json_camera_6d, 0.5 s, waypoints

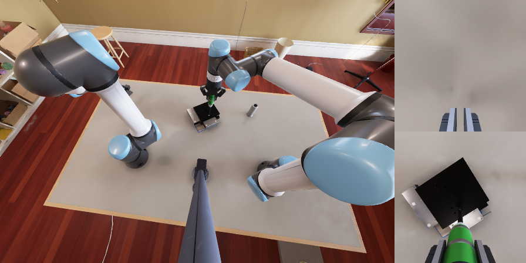R 81 -193 737, 0 39 92, 99 11 -5, 31. L -516 -238 972, 24 52 82, -13 85 -51, 8. Camera 842, 0 -42 -91
{"right": {"position": [0.081, -0.193, 0.737], "rotation": [0.121, -0.913, 0.390, 0.993, 0.112, -0.047], "gripper": 0.031}, "left": {"position": [-0.516, -0.238, 0.972], "rotation": [0.962, -0.020, -0.272, -0.127, 0.851, -0.509], "gripper": 0.008}}

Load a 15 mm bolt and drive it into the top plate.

{"right": {"position": [0.081, -0.193, 0.736], "rotation": [0.121, -0.912, 0.391, 0.993, 0.112, -0.046], "gripper": 0.000}, "left": {"position": [-0.592, -0.264, 0.991], "rotation": [0.852, 0.475, -0.218, -0.523, 0.774, -0.356], "gripper": 0.009}}
